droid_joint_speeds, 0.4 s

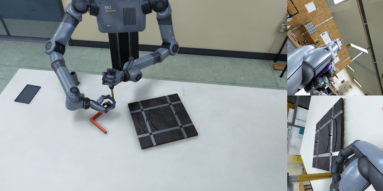R joints 27 42 -38 80 125 -67 28, 491 -63 93, -59 81 6, 64 51 -57, 0, tips 17 40 107, 24 51 109, 6 44 68, -13 41 60. L joints 9 20 -49 107 22 14 87, 482 -119 279, -5 -96 28, -97 -2 -23, 0, tips 69 -94 79, 25 -46 84, 6 -35 71, -13 -36 71. Torso joints 662. Base. Camera 1411 43 1087, -69 5 -73, 7 100 0

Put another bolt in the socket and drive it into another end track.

[0.00, 0.00, 0.00, 0.00, 0.00, 0.00, 0.00, 1.00, 0.000, 0.000, 0.000, 0.000, 0.000, 0.000, 0.000, 0.000, 0.000, 0.000, 0.000, 0.000, 0.01, 0.04, -0.01, 0.01, 0.01, 0.02, 0.02, 1.00, 0.000, 0.000, 0.000, 0.000, 0.000, 0.000, 0.000, 0.000, 0.000, 0.000, 0.000, 0.000, 0.000, 0.000, 0.000, 0.000]
